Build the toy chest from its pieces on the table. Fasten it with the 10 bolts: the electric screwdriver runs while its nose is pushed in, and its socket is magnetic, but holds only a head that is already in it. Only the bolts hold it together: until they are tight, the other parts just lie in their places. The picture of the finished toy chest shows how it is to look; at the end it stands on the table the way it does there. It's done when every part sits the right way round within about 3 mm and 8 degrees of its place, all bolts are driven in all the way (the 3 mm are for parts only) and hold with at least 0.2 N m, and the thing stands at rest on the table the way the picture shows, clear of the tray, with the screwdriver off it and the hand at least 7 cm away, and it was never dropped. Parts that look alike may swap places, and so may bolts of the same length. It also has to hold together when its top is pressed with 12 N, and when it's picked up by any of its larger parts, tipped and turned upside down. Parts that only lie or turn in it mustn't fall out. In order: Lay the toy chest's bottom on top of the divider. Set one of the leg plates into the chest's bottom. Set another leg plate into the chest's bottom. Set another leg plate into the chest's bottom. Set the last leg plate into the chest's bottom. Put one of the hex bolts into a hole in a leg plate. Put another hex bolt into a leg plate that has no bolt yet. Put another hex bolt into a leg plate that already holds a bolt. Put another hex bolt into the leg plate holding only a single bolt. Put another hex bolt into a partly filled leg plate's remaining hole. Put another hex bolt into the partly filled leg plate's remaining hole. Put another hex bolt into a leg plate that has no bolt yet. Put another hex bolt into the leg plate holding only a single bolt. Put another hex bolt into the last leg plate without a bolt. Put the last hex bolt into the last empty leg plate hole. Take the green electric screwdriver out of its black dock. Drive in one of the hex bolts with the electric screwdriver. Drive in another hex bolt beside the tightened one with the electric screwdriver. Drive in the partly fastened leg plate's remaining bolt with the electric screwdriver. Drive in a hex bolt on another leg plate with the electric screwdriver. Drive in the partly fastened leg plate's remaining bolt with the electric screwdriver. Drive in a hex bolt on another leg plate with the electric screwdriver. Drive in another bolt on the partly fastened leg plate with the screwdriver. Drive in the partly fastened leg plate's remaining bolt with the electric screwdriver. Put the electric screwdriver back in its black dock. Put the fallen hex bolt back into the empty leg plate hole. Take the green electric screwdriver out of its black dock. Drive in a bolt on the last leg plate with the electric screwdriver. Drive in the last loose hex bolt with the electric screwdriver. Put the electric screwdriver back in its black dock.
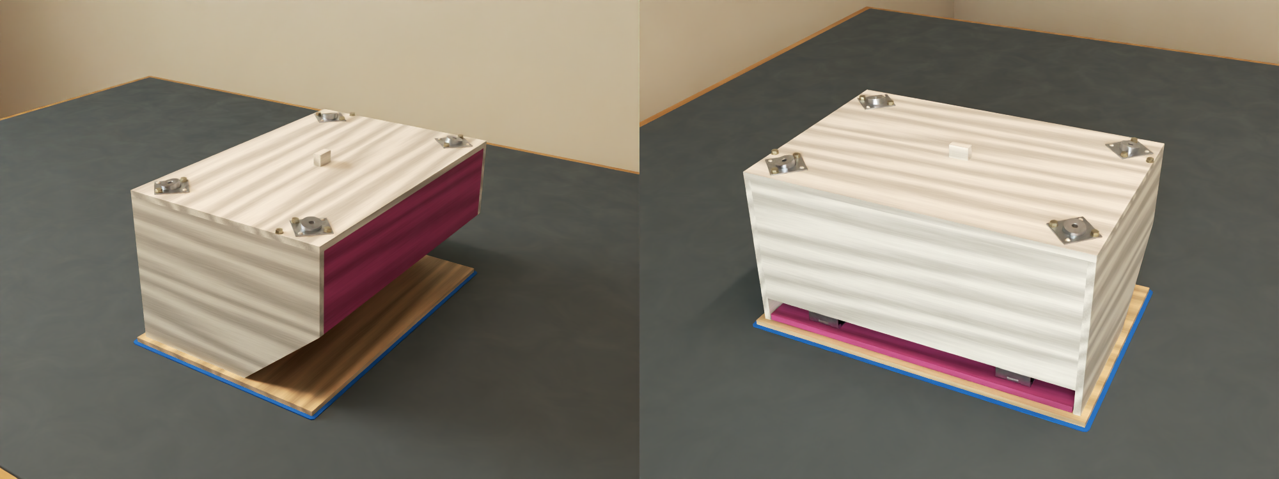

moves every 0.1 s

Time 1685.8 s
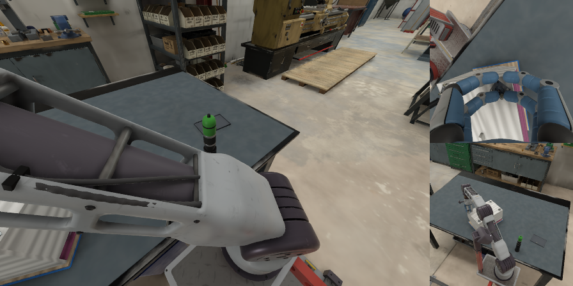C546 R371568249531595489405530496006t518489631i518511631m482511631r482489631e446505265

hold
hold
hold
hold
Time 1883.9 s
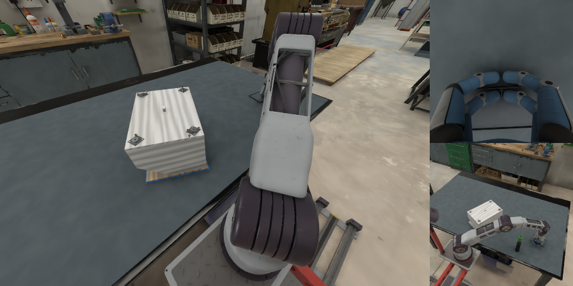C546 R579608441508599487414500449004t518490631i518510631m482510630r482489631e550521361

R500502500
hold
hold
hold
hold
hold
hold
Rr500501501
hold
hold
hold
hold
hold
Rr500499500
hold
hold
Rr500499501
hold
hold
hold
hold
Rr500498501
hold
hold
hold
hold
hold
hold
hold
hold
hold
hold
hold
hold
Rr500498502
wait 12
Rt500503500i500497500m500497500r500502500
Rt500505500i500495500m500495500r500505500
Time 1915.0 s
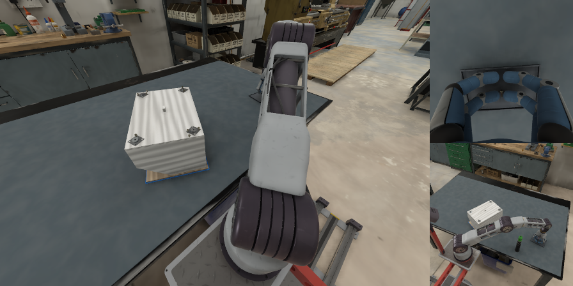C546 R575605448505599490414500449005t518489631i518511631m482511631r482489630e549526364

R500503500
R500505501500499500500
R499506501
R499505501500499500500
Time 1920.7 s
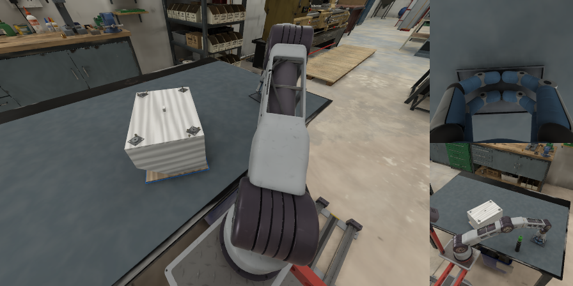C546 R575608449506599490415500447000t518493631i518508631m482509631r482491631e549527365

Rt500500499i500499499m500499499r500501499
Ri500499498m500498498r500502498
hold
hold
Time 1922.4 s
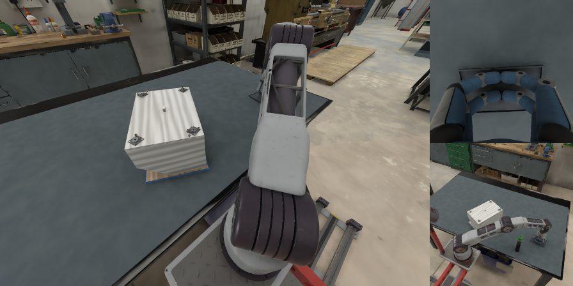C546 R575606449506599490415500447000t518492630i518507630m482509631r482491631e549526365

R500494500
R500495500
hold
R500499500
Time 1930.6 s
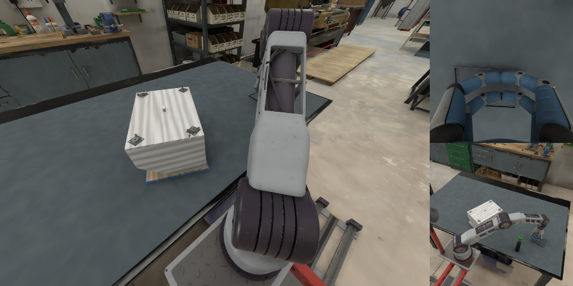C546 R568598441513598483423499436000t518493630i518506630m482509631r482491631e544519362

R470477467489484492500
R469476465490484492500
R468478466491484492500
R468478466492484491500
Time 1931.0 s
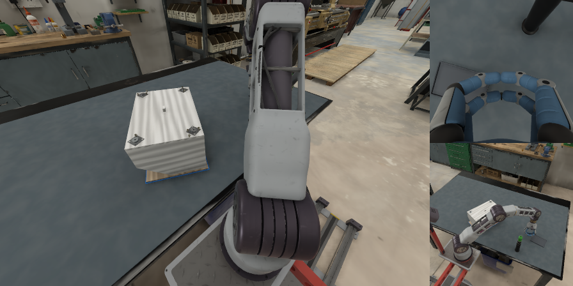C546 R556588427529592475439498420000t518493630i518506630m482509631r482491631e533505354

R467479467492484490500
R467479466492485490500
R465480466493486491500
R463480466494486491500
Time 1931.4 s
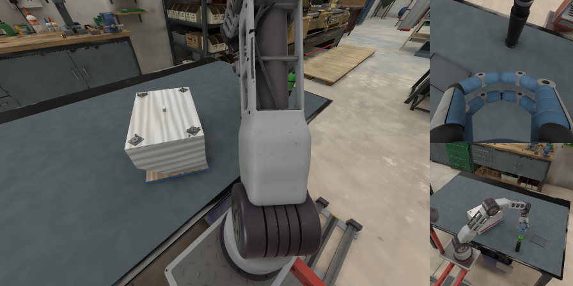C546 R543580413546585475457497410000t518493630i518506630m482509631r482491631e522493343

R463482465495485490500
R464482464496485489500
R465483463496485489500
R464483463497485490500
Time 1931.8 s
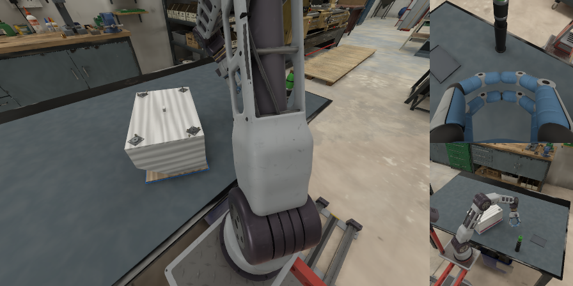C546 R529573399563575483477497403000t518493630i518506630m482509631r482491631e512484330

R464483463497485490500
R465483463498486490500
R465484463498486489500
R464483462499485489500
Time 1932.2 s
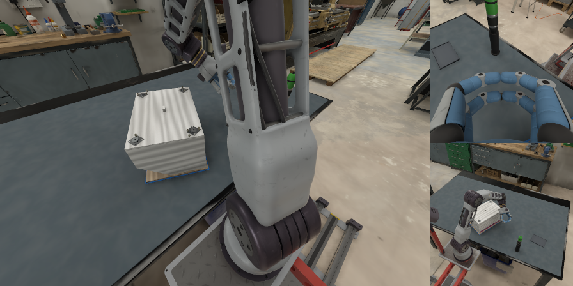C546 R515566384576565496497497400000t518493630i518506630m482509631r482491631e505478316

R462484463500484490500
R462484463501485490500
R462485462501485490500
R463486461501485490500
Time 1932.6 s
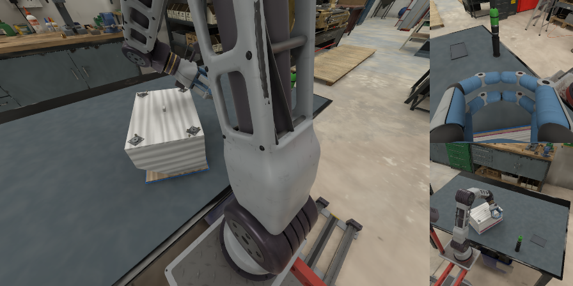C546 R500559369583553515519497402000t518493630i518506630m482509631r482491631e500474302

R463487461502484490500
R463488460503484490500
R462488459504484490500
R462489458504483490500
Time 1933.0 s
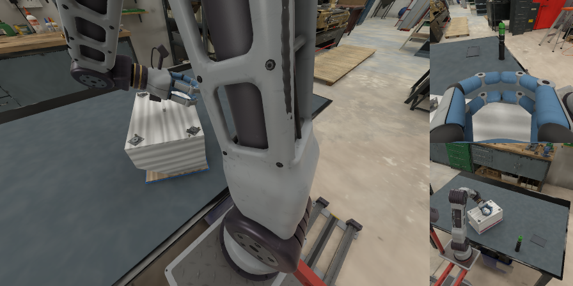C546 R485553354584540536541498409000t518493630i518506630m482509631r482491630e497472291

R461490458505483490500
R462491458505483491500
R463492459506482491500
R464494459506481491500
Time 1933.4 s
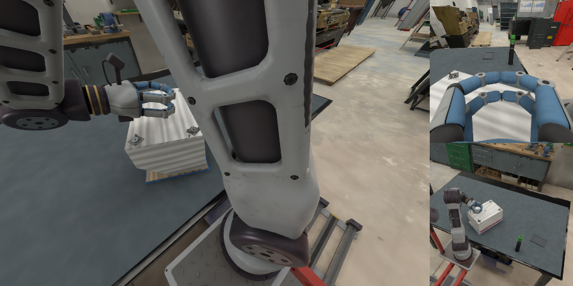C546 R470549337576526560562498422000t518493630i518506630m482508631r482491630e492472282

R463498459507481492500
R464501461507481492500
R467505465507482493500
R473508470506485495500
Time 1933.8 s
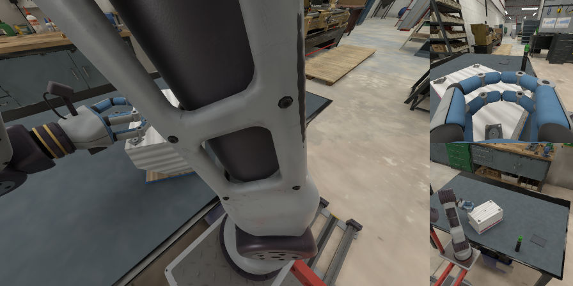C546 R456550323559512580580497441000t518493630i518506630m482508631r482491630e485474273

R481511478505490497500
R488511485503494498500
R494509493
R498505497500499500500
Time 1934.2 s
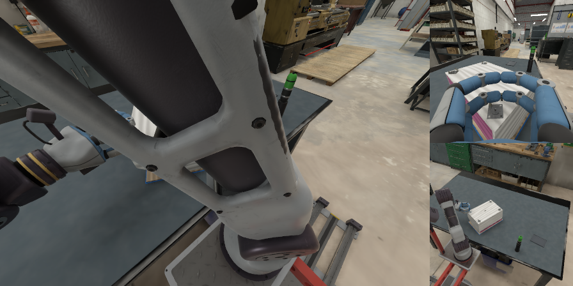C546 R451553317553507584585497447000t518493630i518506630m482508631r482491630e479476268

hold
hold
hold
hold
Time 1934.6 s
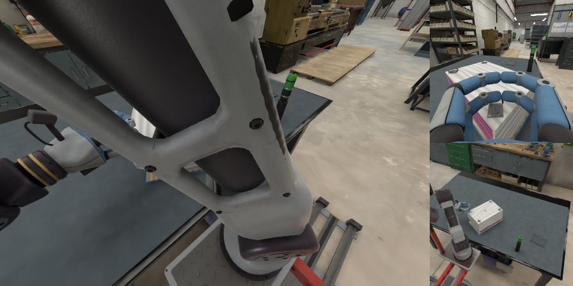C546 R451554317553507585585497447000t518493630i518506630m482507630r482493630e479477268

Rt500502500i500498499
hold
Rm500498499
Ri500497499r500502499
hold
Rt500502499m500498499
hold
Rr500502499
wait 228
Rt500503499i500496498m500496499r500504499
R500499499t500508495i500488492m500489493r500511493
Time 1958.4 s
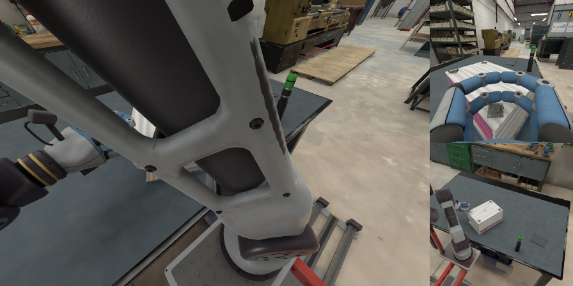C546 R451554317553507585585497447000t518494630i518506630m482506630r482494630e479477268

R500497499t500514490i500479485m500480486r500520486
R500494500t500517486i500475479m500475479r500525480
R501491501500501501500t500517487m500476480
R506490504501504504500i500475480
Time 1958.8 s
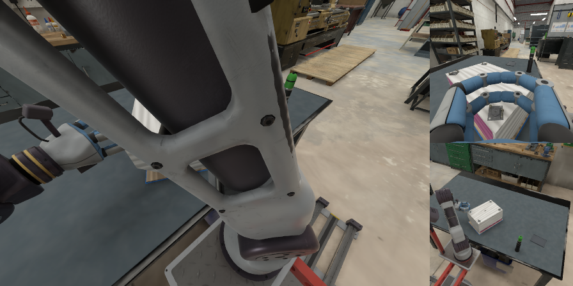C546 R451551317554508584584498446000t518495629i518505629m482505629r482495629e480476269

R513489508502508507500t500516488i500476481m500477482r500523482
R522490515503513512500t500514490i500478483m500479484r500521484
R530491521503517516500t500515488i500476481m500477482r500523482
R538493526504519519500t500512491i500480485m500481486r500519486
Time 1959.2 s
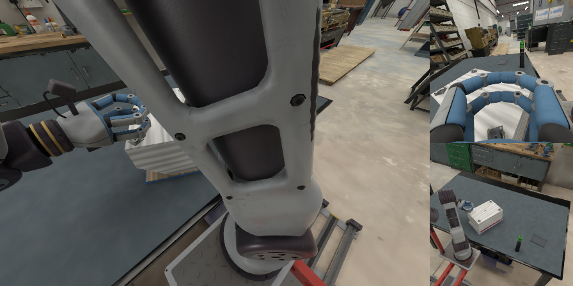C546 R462547324567516573571515431000t518495629i518505629m482505629r482495629e487473273

R542494528504520520500t500505497i500490495m500491495r500509495
R544495528504520520500t500495501i500503501m500504501r500497501
R544495528504520520500t500498501i500502501m500503501
R545495528504520519500t500496501i500506501m500505501r500495501
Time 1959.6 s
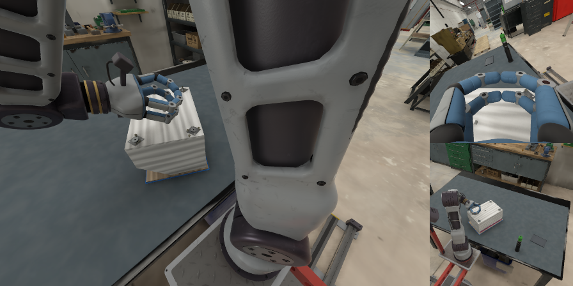C546 R480546335578533554542535417000t518492630i518507630m482508630r482492630e501469278

R546495528504519519500t500499500i500502500m500502500r500498500
R546496528504519518500t500496500i500505500m500504500r500496500
R546496527504518518500t500499500i500501500m500501500r500499500
R546496528503518518500t500496500i500504500m500504500r500496500
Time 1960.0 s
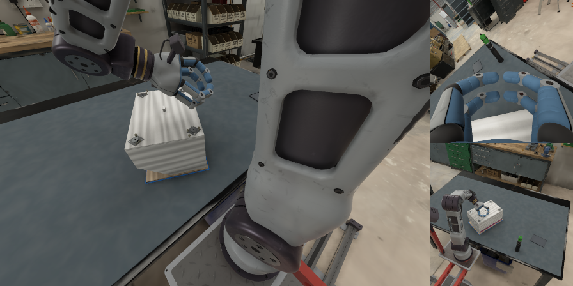C546 R498545345579551534509546412006t518489631i518511631m482511630r482489630e515467278

R546495528504518518500t500499500i500501500m500501500r500499500
R545496529504518518500t500496500i500504500m500504500r500496500
R546497529504518518500t500499500i500501500m500501500r500499500
R547497529504518518500t500496500i500504500m500504500r500496500
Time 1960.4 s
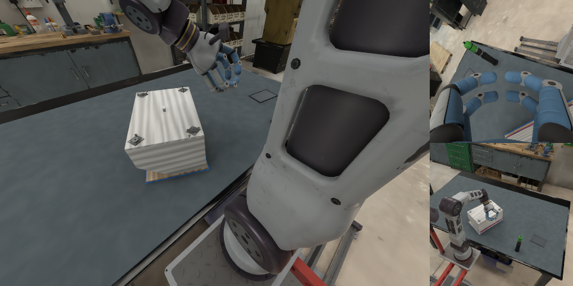C546 R517544356570569517473548417012t518486631i518514631m482514630r482486630e523466274

R547497529504517518500t500499500i500501500m500501500r500499500
R547497529504517517500t500497500i500504500m500504500r500496500
R547498529504518517500t501500500i500501500m500501500r500499500
R546498529504518518500t500496500i500504500m500504500r500496500
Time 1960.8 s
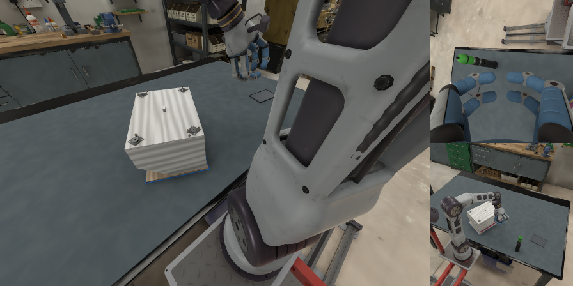C546 R535544367554584505442542430017t519484631i518516631m482517630r482484630e524466275

R547497529504518518500t500499500i500501500m500501500r500499500
R547497529504518518500t500496500i500504500m500504500r500496500
R547497528504519518500t500499500i500501500m500501500r500499500
R546498527504519518500t500496500i500504500m500504500r500496500
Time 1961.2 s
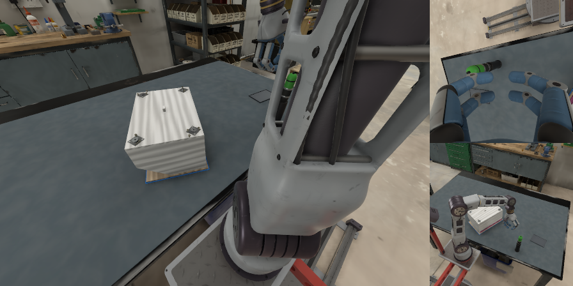C546 R553542379531595499417526450023t518480631i518519631m482519630r482481630e526467285

R545500527504519518500t500499500i500501500m500501500r500499500
R542500525504518518500t500497500i500504500m500503500r500496500
R538500521504517516500t500494500i500506500m500506500r500494500
R530500517503513513500t500491500i500509500m500509500r500491500
